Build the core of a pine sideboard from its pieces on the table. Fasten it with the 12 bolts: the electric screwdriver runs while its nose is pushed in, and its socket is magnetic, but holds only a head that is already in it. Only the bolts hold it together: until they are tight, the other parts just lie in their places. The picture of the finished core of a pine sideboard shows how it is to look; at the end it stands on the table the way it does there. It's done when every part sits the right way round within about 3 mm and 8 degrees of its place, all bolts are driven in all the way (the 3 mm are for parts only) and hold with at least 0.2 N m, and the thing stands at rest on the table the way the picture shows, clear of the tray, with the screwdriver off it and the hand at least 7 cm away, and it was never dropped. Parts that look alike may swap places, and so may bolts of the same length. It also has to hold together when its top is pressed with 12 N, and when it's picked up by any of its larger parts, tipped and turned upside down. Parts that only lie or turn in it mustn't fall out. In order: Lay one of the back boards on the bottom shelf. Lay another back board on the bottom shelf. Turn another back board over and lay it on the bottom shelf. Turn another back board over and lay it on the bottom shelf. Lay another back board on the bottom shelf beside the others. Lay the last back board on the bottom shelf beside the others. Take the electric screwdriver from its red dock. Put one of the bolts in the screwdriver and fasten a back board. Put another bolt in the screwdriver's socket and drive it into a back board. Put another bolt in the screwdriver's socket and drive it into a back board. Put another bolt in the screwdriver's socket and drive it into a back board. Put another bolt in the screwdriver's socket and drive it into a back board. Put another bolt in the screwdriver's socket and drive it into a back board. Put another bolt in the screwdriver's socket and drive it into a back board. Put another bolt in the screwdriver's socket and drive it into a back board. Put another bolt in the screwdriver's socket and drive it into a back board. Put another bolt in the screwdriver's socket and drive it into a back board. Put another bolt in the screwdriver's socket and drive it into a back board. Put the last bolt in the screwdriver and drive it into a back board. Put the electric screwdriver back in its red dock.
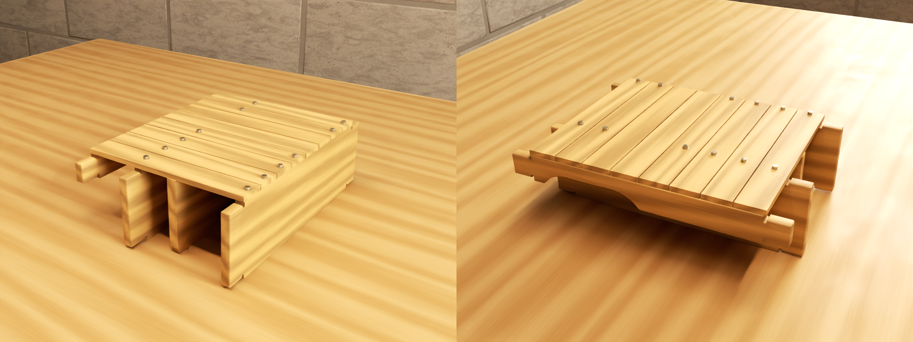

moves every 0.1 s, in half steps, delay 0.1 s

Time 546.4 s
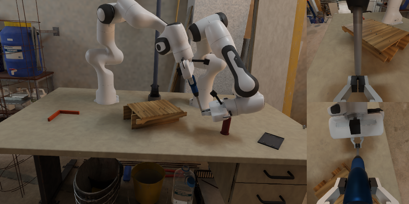C519 R551557492540592493475503403037e443476567 L566596490407534516517499598002e574489549

R502508501 L500496500495500476500e483476534
R502508499 L498496499495500478500
R504510499 L498496499497500484500
R506510498 L498496501497500490500
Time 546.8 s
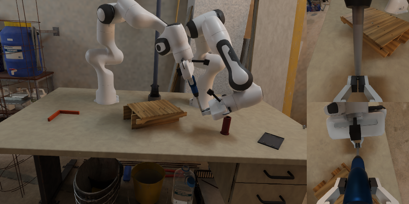C519 R551557492540591493475503403037e443477566 L567596489414549515517500599002e572485555

R504510501
R500504500
R500500500
R498498501 L498496499
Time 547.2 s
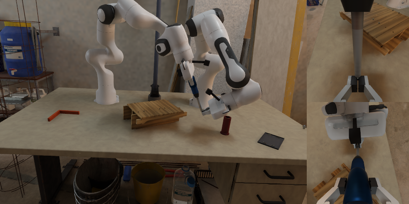C519 R551558492540591493476504403037e443477566 L567596490416552514517500599002e571484556

hold
R500500500
hold
hold
hold
